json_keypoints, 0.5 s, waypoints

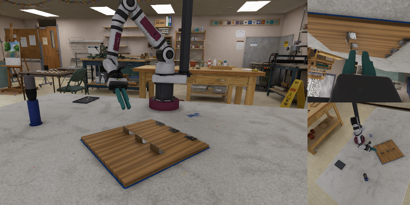R 336 -103 89, 59 51 -63, -70 71 -8, 11. Camera 1015 151 295, -95 -20 -26, -21 98 2
{"arm": {"points": [264.8, -164.3, 164.5, 346.8, -114.7, 90.6, 324.8, -92.2, 88.1]}}

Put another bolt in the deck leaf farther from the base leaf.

{"arm": {"points": [197.9, -291.3, 198.1, 259.9, -291.5, 94.1, 246.6, -263.2, 90.9]}}
